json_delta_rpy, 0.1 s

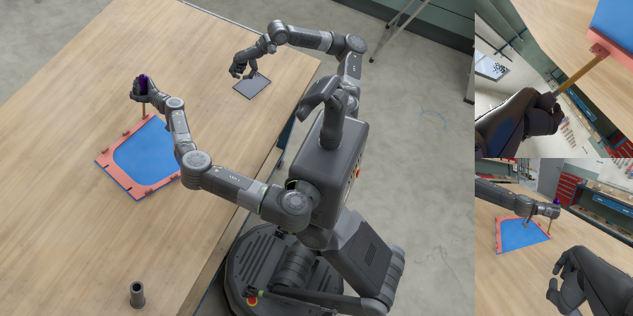R 450 -277 192, -12 33 -94, 94 35 0, 0, tips 17 36 106, 19 58 108, 7 44 74, -10 40 66, -21 39 60. L 794 -34 157, 93 36 -9, -34 93 15, 0, tips 36 -63 103, 20 -35 71, 5 -34 71, -9 -30 67, -21 -29 65. Base. Camera 1 1078 1631, 17 -57 -80, -89 -43 12

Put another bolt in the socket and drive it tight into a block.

{"right": {"grip": 0.01}, "left": {"position": {"x": -0.8, "y": 0.3, "z": -0.4}, "rotation": {"roll": 0.1, "pitch": 0.2, "yaw": 0.3}}}
